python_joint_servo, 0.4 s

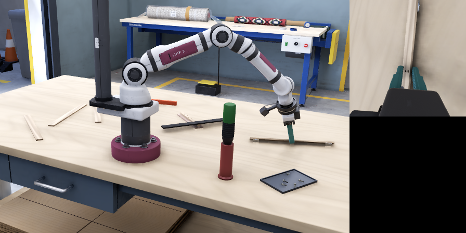R joints 60 61 72 25 38 -25, 356 -460 24, 43 -11 -90, -87 -33 -37, 19. Camera -1171 -719 600, 85 42 -32, 44 -90 2
arm.servo_j([1.044, 1.059, 1.259, 0.441, 0.671, -0.431])
arm.gripper.move(0.019)

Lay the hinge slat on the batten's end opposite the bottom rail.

arm.servo_j([1.033, 1.045, 1.256, 0.422, 0.680, -0.406])
arm.gripper.move(0.012)
